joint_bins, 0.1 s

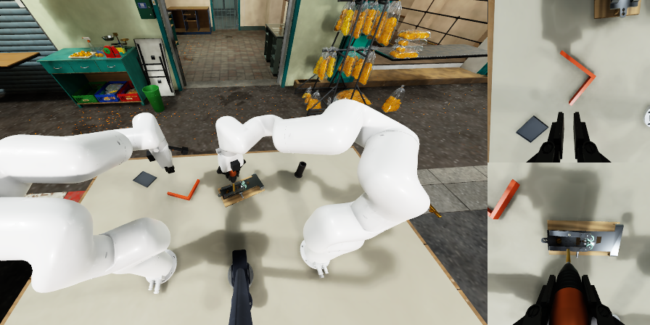R joints 1 -1 47 120 0 62 26, 366 11 213, -1 -2 -100, 38 -92 1, 35. L joints -23 -18 25 139 9 58 -78, 433 310 199, 0 0 -100, -96 -28 0, 13. Camera -83 -6 805, 65 -5 -76, -8 -100 0

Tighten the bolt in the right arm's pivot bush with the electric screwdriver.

128 127 128 129 129 128 127 57 128 128 128 128 128 128 128 38
